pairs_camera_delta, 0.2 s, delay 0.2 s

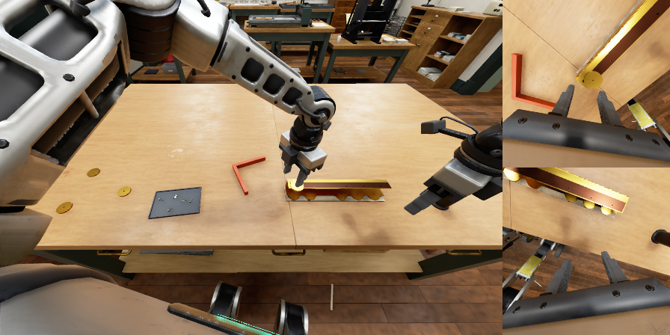R 364 72 358, 0 67 75, 86 -38 34, 56. L 119 24 475, 0 67 75, 48 66 -58, 44. Base. Head 14 48. Camera 472, 0 -67 -74

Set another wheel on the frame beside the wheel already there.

R: position x=+0 y=+0 z=+0 | L: position x=-81 y=-11 z=+7 rotation rx=-0.3 ry=-3.7 rz=-3.8 grip=+4 | base forward=+0 left=+0 turn_left=+0.0 | head pan=-0.1 tilt=+0.0
